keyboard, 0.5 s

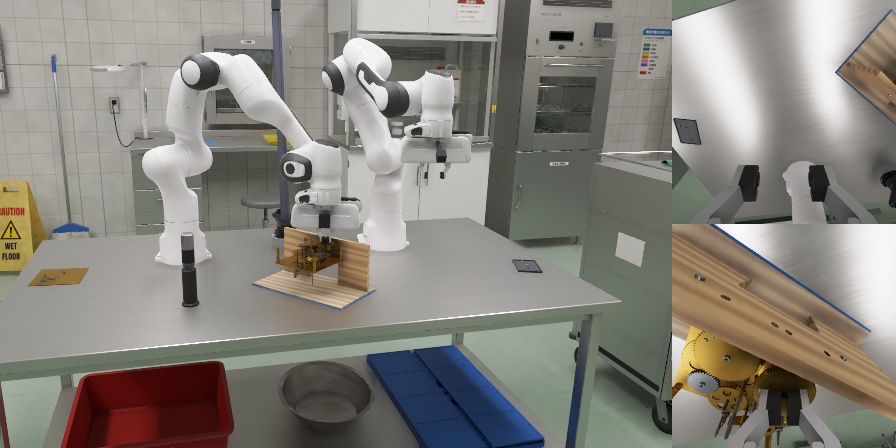R -23 510 1712, 0 100 0, 100 0 -6, 4. L 283 314 1706, 1 100 0, -100 1 -2, 38. Camera 663, 0 26 96, 100 -2 0

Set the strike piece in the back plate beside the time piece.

R> f3
